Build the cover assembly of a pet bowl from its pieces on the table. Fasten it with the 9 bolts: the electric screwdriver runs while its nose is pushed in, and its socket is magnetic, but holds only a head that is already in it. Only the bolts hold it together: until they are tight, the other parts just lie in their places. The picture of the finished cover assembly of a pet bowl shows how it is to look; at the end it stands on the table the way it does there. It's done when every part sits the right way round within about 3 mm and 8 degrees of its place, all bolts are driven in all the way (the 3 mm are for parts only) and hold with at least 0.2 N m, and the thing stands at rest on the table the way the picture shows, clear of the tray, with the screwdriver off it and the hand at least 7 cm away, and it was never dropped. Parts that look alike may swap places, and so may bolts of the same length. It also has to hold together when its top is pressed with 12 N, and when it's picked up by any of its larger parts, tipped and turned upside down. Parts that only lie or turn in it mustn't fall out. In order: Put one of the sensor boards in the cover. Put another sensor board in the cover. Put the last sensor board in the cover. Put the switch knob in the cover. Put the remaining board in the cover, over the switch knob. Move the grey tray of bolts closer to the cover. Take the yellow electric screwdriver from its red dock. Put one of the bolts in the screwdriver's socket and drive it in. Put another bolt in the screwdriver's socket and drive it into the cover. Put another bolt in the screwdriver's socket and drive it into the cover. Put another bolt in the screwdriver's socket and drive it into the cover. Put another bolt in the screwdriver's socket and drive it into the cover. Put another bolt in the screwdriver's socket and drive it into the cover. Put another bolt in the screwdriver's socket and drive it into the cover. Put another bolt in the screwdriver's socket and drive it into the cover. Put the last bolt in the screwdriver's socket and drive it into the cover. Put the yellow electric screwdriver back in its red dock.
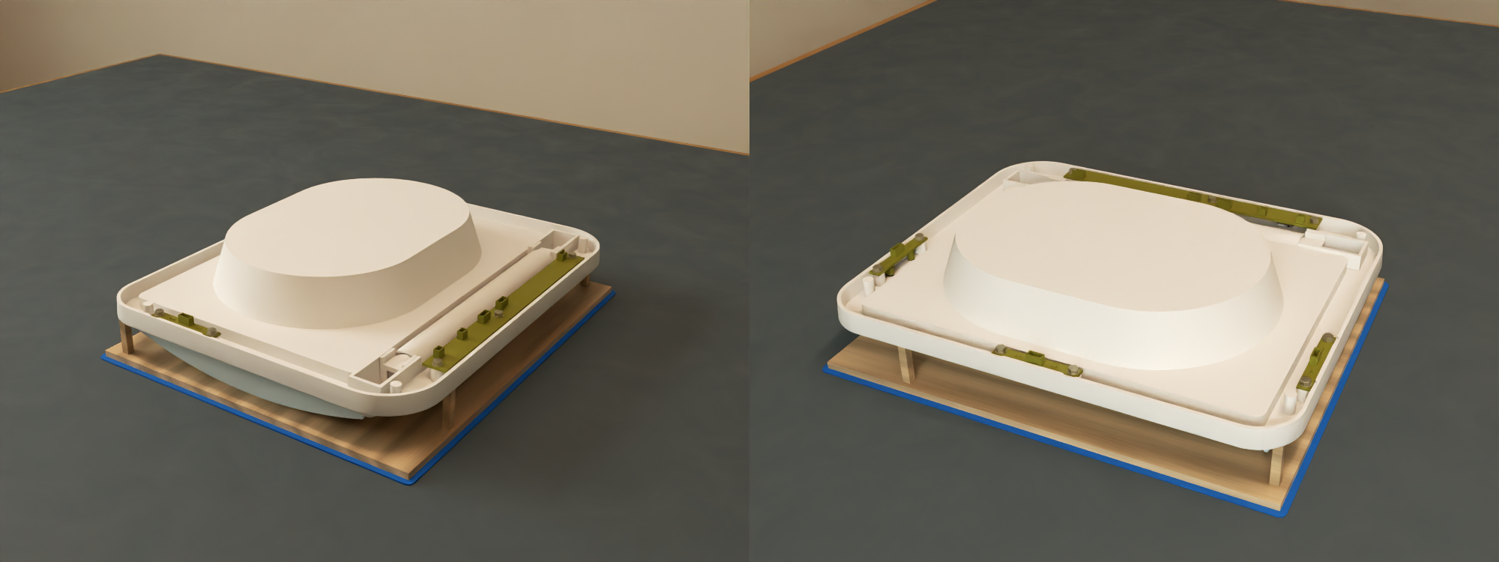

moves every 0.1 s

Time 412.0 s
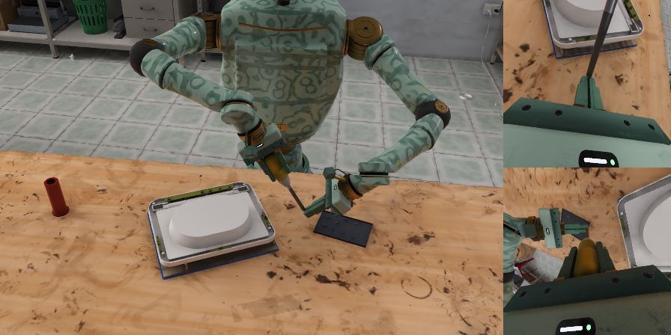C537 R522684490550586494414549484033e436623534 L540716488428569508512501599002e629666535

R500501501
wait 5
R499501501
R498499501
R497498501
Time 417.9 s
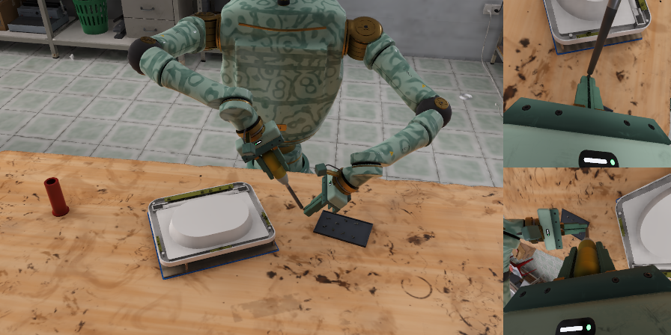C537 R521682490550587494414548484033e435622534 L540714488439579507512500599002e627662531

hold
R501499501
R501500501
R501501500
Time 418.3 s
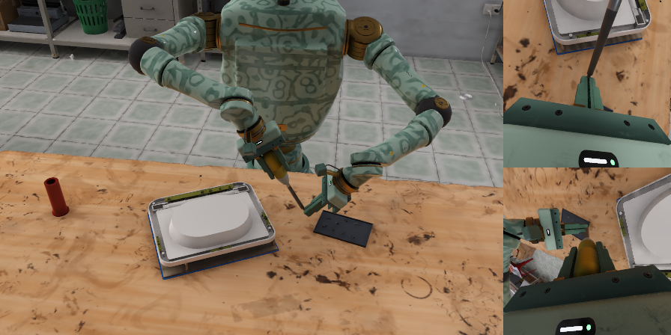C537 R522683490550587494414548484033e435622534 L540714488439579507512500599002e627662531

hold
R500501501
R501501501
R502501500
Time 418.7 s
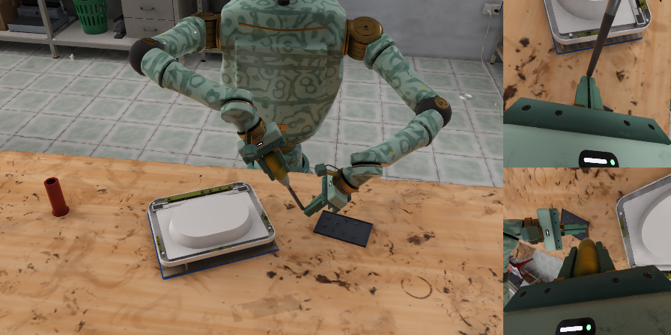C537 R522683490550587494414548484033e436622534 L540715488439579507512500599002e627662531

R502502500
R502503501
R502503501
R502503501
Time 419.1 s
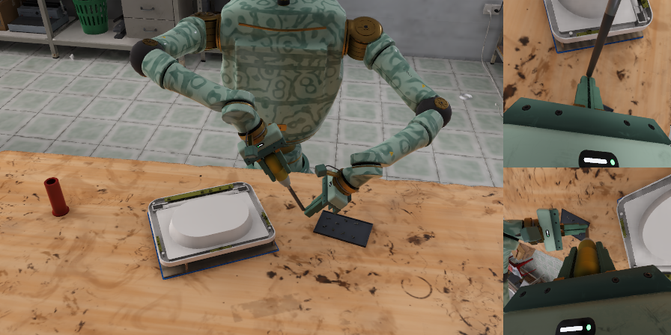C537 R522684490550587494414548484033e436623533 L541715488440579507512500599002e627662531

R502503501
R501503501
R501503501
R501503501
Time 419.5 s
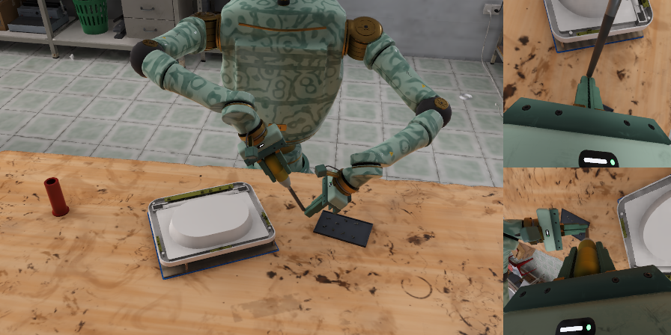C537 R523685490550586494414549484033e436623533 L541715488440579507512500599001e627662531

hold
R501503501
R501502501
R501502501
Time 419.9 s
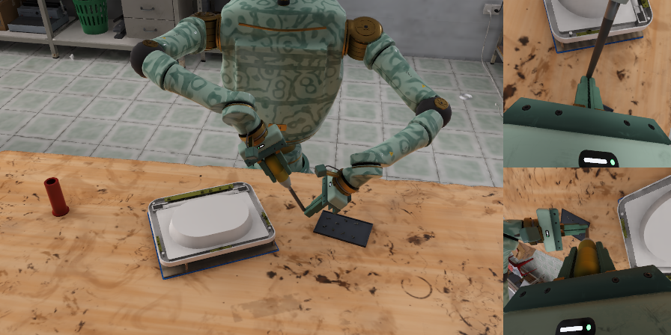C537 R523685490550586494414549484033e436623533 L540715488439579507512500599002e627662531

hold
hold
R500500501
R499499501
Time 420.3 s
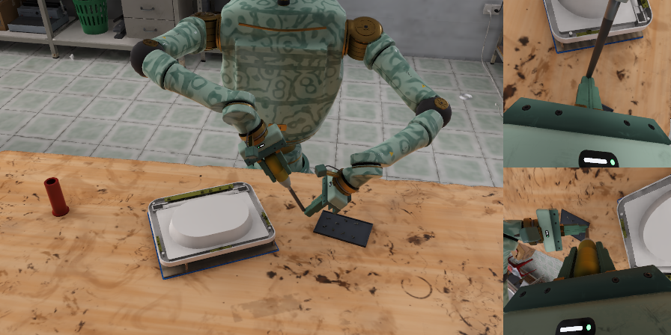C537 R523685490550587494414548484033e436623533 L540715488439579507512500599000e627662531

R499499501
R499499501
R500499501
hold
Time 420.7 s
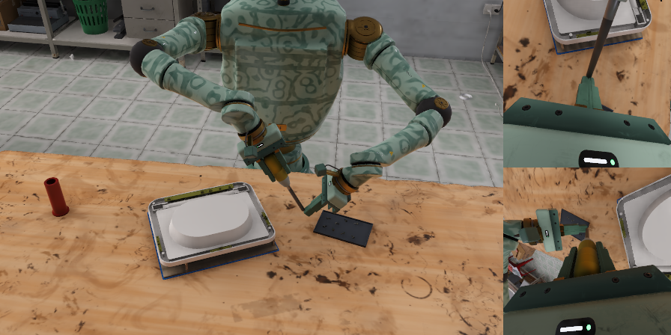C537 R522684490550587494414548484033e436623534 L540715488439579507512500599000e627662531

hold
hold
hold
hold
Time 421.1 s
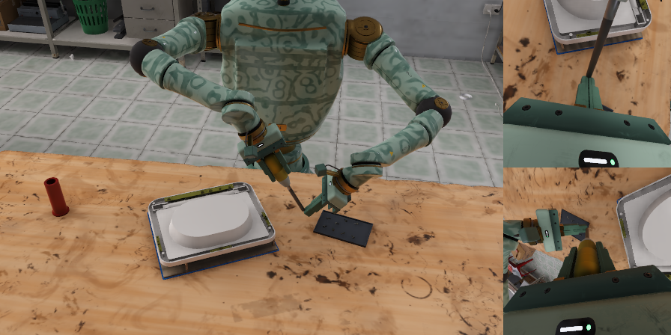C537 R522684490550587493414548484033e436623534 L540715488439579507512500599000e627662531

hold
R500499501
R500498501
R499497501 L499500501500500500514
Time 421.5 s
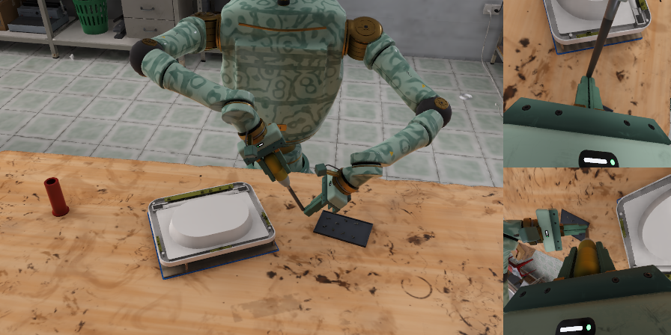C537 R522684490550587493414548484033e436623534 L540715488439579507512500599001e627662531

L500500501500499500510
hold
hold
hold
hold
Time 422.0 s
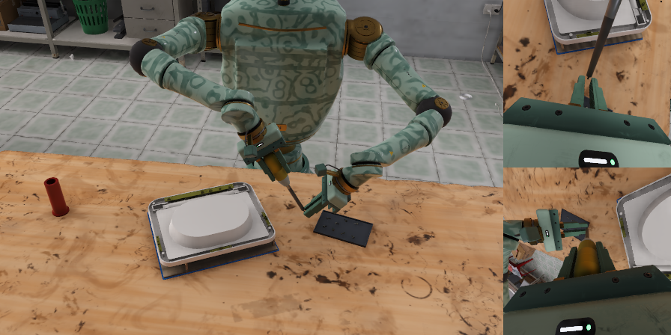C537 R522684490550587494414548484033e436623534 L540715488439579507511500599011e627662531

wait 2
R499497501
R499496501
R498495501
R496493501
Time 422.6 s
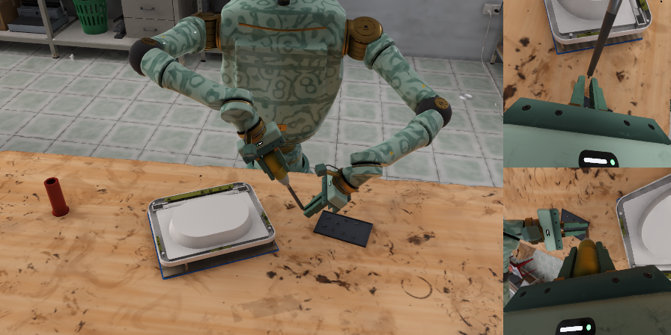C537 R522683490550587494414548484033e435622534 L540715488439579507511500599011e627662531

R495491501
R495490502
R496491502
R498493501
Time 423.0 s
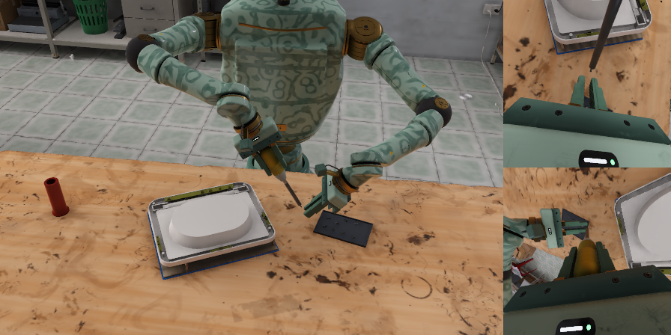C537 R519680490550587494414548484033e433620535 L540715488439579507511500599011e627662531

R499495500
hold
hold
hold
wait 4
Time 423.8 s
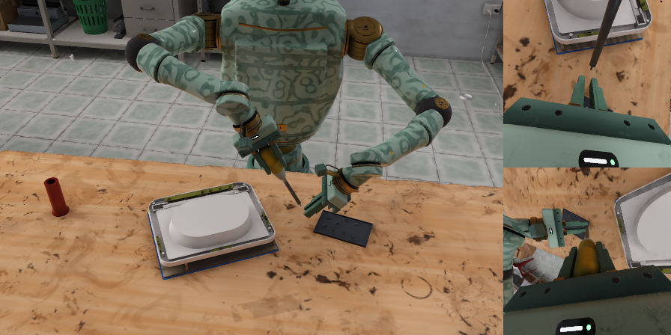C537 R519679490550587494414548484033e433620535 L540715488439579507511500599011e627662531

hold
hold
hold
hold
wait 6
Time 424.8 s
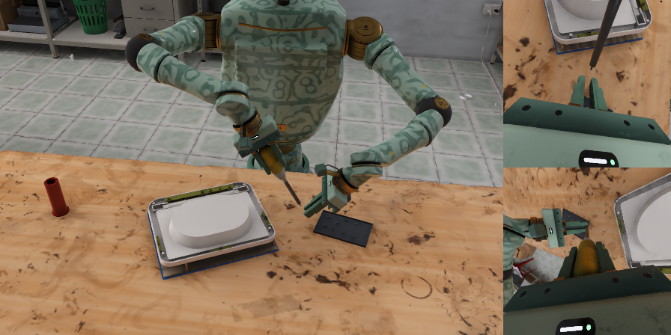C537 R519679490550587494414548484033e433620535 L540715488439579507511500599011e627662531

hold
hold
hold
hold
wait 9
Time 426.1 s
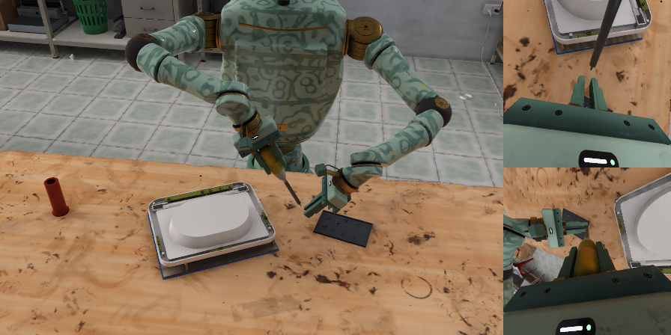C537 R519679490550587494414548484033e433620535 L540715488439579507511500599011e627662531

hold
hold
hold
hold
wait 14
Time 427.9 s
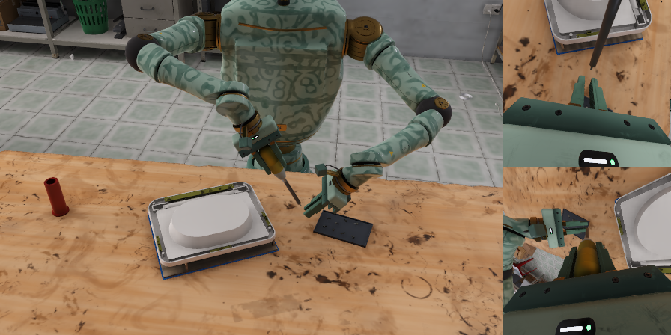C537 R519679490550587494414548484033e433620535 L540715488439579507511500599011e627662531

hold
hold
hold
hold
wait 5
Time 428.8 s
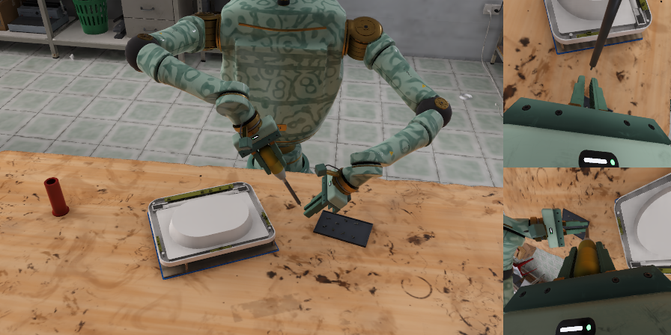C537 R519679490550587494414548484033e433620535 L540715488439579507511500599011e627662531

hold
hold
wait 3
R498497502 L501497500
R496494502 L503494500499501500500
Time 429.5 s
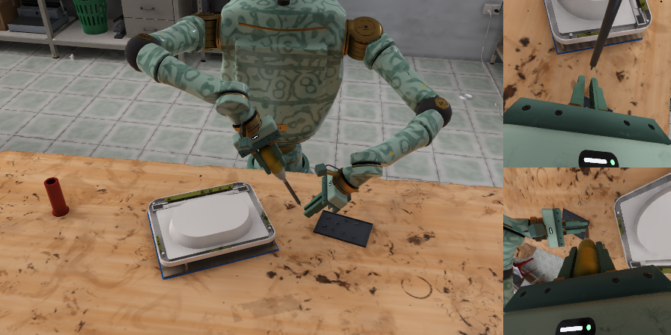C537 R519679490550587494414548484033e433620535 L540714488439579507511500599011e628662531

R487490503500500501500 L507491500497504500500
R477486506500500503500e486487510 L511490500495507499500
R467485509500500504500 L512491501491513498500
R459486511500500505500 L511493502487519497503
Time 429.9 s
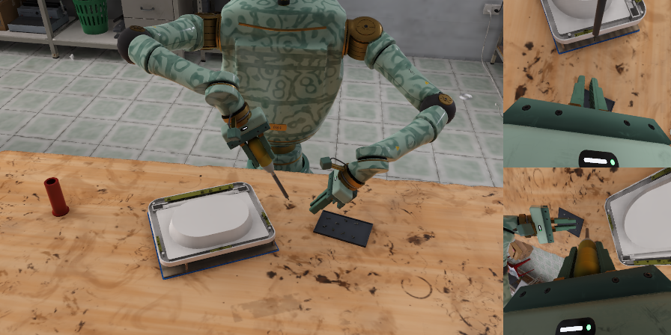C537 R510674492546588493412545484033e427616540 L544711487441580507523508597011e630659532

R454489511501500506500 L510496502485523497500
R453492510501500506500 L511497502485525497495
R452494510500500506500e476492523 L512498503485525497500
R451495511500500506500 L511499503485525497500
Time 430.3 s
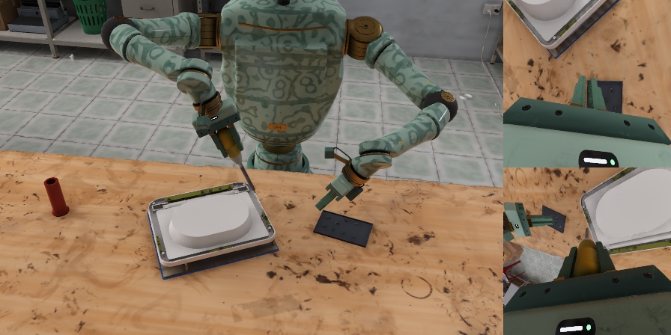C537 R492670496540592494409538484033e415612549 L549709488447584509553525581008e631658533

R451496513500500506500 L511499503485526497500
R451501512501501506500 L511500503486526496500
R452502511501501506500 L510500503486526496500
R453504512500500506500 L510501503487526497500
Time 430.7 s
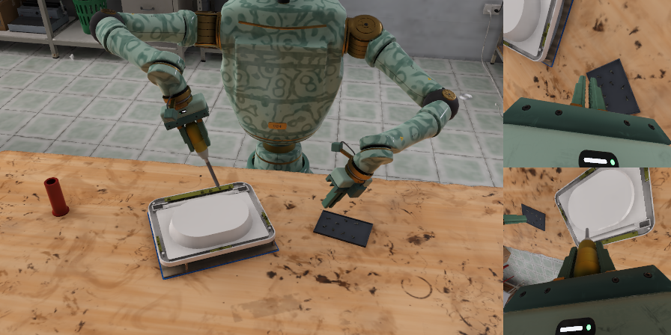C537 R468670501530595493405529485033e405613561 L554709489455589508583537542008e632657533

R453507513500500507500 L511501504488527497500
R452510512500500507500 L511501504488527496500
R454514512500500507500 L511502503488527496500
R458518512501500507500 L510502502489527497500
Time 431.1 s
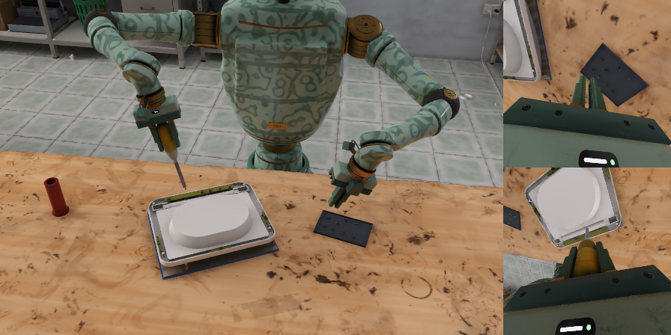C537 R447675507521598493403520485033e397617571 L558710491464593508593536498008e633657534

R468519510501500506500 L510503503490528497500
R478518507500500504500 L511504503490528496500
R488515504 L511504503491528496500
R496509502500501501500 L510504503491528496500
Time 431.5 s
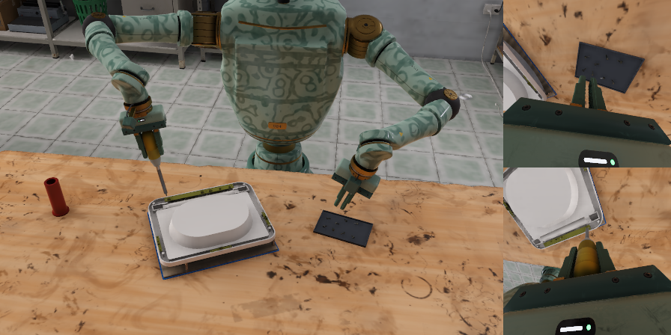C537 R437683509515599493402514485033e394621576 L563712492472596508584528454008e633658535

L509505503492528496500
R500500501 L509506504493528496500
R500499500 L508506504493528496500
L508506504493529496500
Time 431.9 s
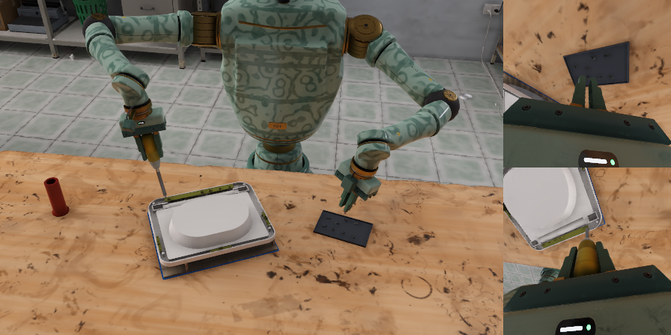C537 R437684509514599493402513486033e394621576 L567714493481598506558516420008e633659535

L509507503493529496500
L509508503494529496500
L508508503495529495500
L508508502496529495500
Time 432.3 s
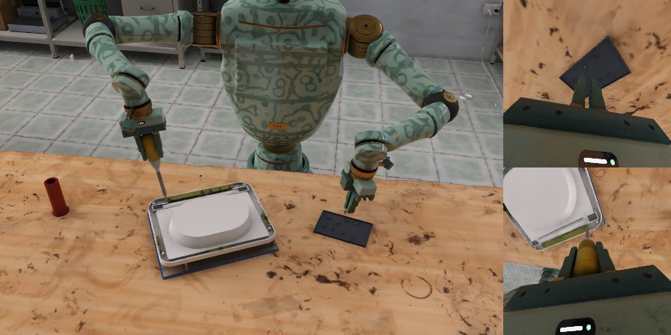C537 R437684509514599493402513486033e394621576 L570718494490599504517506402008e634661536

L508508501496528495500
L508509501496528495500
L506511502497525496500
L504512502498520497500
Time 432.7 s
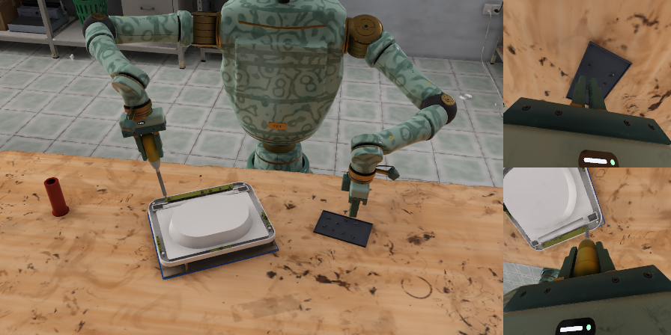C537 R437684509514599493402513486033e394621576 L574722495498600501476501403008e633663537

L503511501499512498500
L502508501499505499500
L501504501500502499500
hold
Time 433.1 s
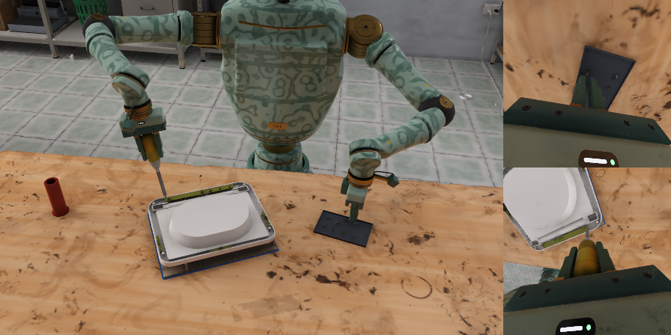C537 R437684509514599493402513486033e394621576 L575726495500600501464501407008e633665538

L500500500
hold
hold
hold
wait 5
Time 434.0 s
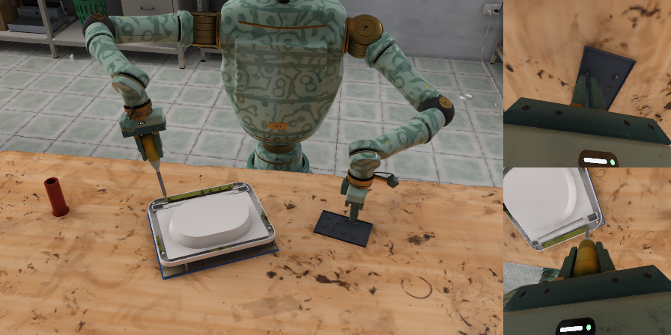C537 R437684509514599493402513486033e394621576 L575726495501600501464501407008e632665538

hold
hold
hold
hold
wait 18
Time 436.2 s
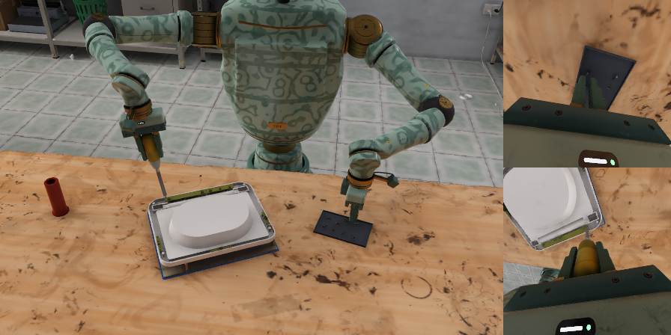C537 R437684509514599493402513486033e394621576 L575726495501600501464501407008e632665538

hold
hold
hold
hold
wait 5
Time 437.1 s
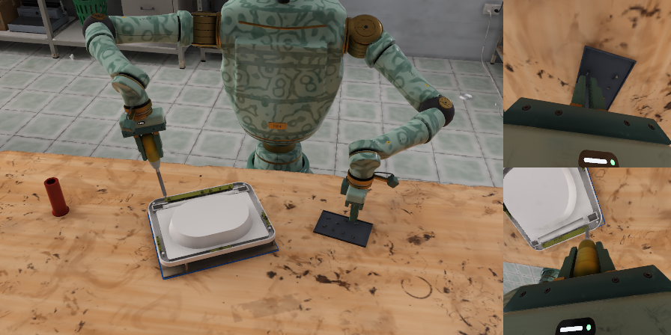C537 R437684509514599493402513486033e394621576 L575726495501600501464501407008e632665538

hold
hold
hold
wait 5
R501499502
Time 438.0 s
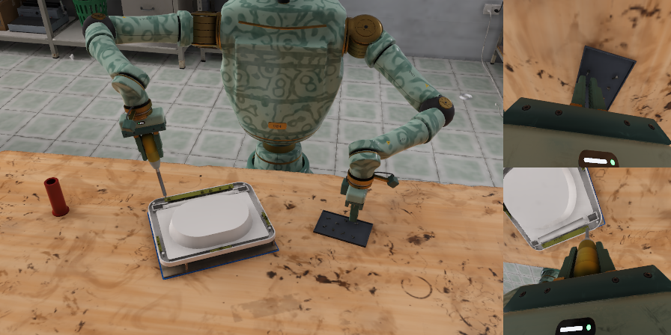C537 R437684509514599493402513486033e394621576 L575726495501600501464501407008e632665538

hold
hold
R500499501
R500500501
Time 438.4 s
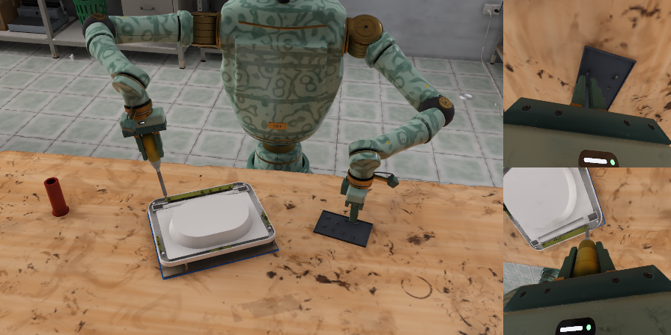C537 R437684510514599493402513486033e394621576 L575726495501600501464501407008e632665538

hold
R500500500
R500500500
R500500501
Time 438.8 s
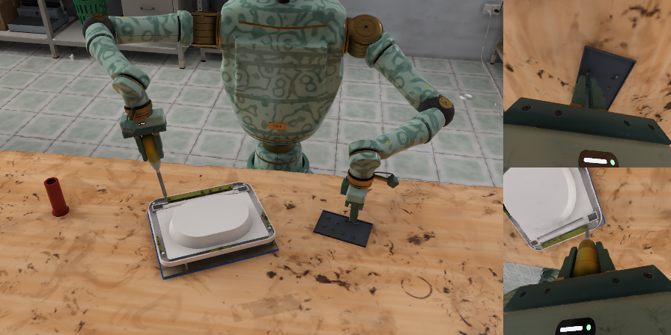C537 R437685510514599493402513486033e394621576 L575726495501600501464501407008e632665538

R500500501
R501500501
R501500500
R501500500
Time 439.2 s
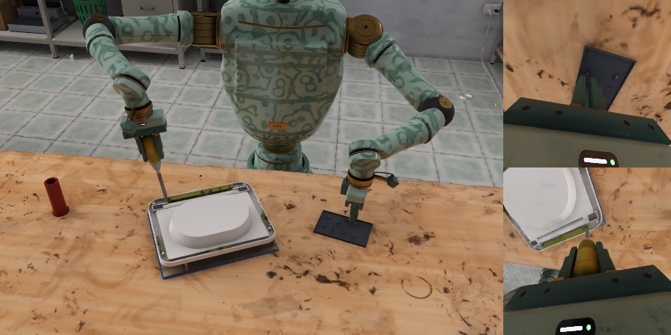C537 R437686510514599493402513486033e394622576 L575726495501600501464501407008e632665538

R500500500
R500501501
hold
R500499500
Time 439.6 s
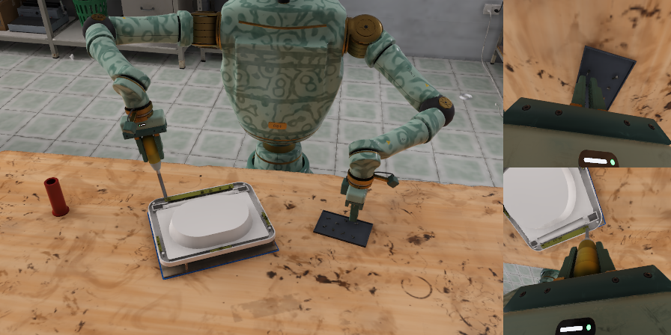C537 R437686510514599493402513486033e394622576 L575726495501600501464501407008e632665538

hold
hold
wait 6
R500499501
R500498502
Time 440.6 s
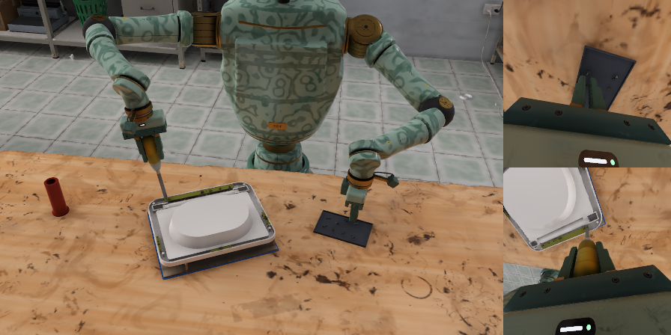C537 R437686510514599493402513486033e394622576 L575726495501600501464501407008e632665538

R499498502
hold
R499499501
hold
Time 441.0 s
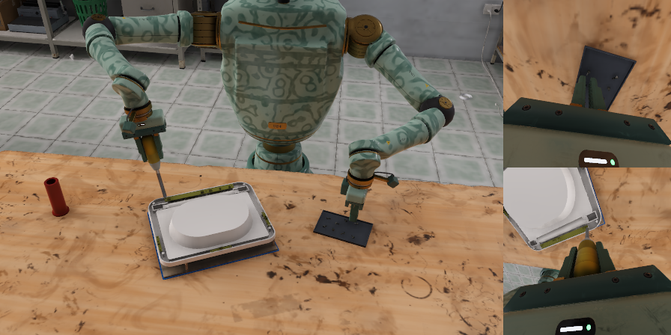C537 R436686510514599493402513486033e394622576 L575726495501600501464501407008e632665538

R499498501
hold
hold
R499499501
R500499501500500501500
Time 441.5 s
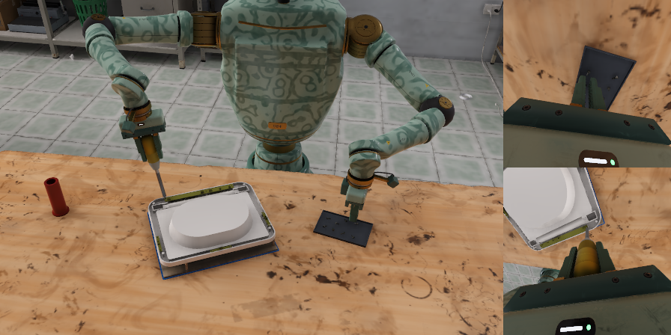C537 R436686510514599493402513486033e394622577 L575726495501600501464501407008e632665538

R503498500
R505497498501499503500
R506497497502499504500
R506498497502500504500
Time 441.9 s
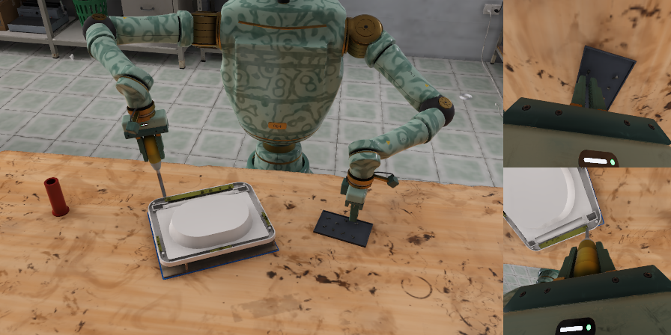C537 R438685509510599495402510485033e395621574 L575726495501600501464501407008e632665538

R506498498502500504500
R505498498502500505500
R506498498502500505500
R505499498502500504500
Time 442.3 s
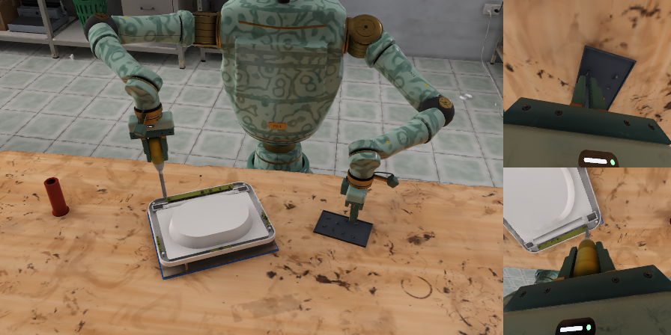C537 R440685508503600498401503486033e398618568 L575726495501600501464501407008e632665538

R504499499502500503500
R503499500501500502500
R502499500
hold
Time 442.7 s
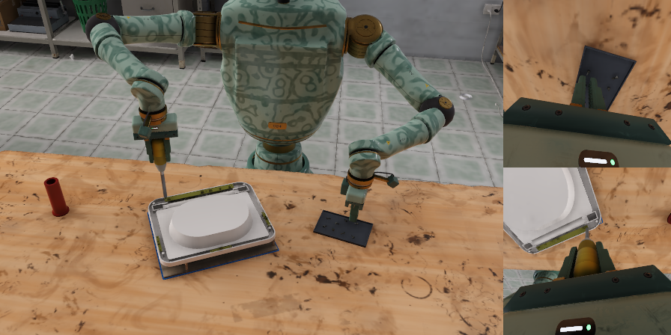C537 R441685508500600500401500486033e400617566 L575726495501600501464501407008e632665538

R500500501
hold
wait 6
R500499501
R500498501
